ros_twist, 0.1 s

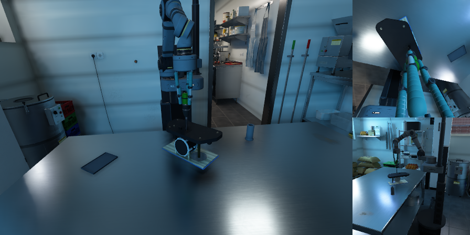R 541 32 291, 0 0 -100, 89 -46 0, 35. Base. Camera 1292 -33 512, -93 2 -37, 4 100 -5

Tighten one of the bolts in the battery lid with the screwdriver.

twist: {linear: {x: 0.001, y: 0.002, z: -0.007}, angular: {x: 0.00, y: 0.00, z: 0.00}}
gripper: {position: 0.000}
cmd_vel: {linear: {x: 0.000, y: 0.000}, angular: {z: 0.00}}
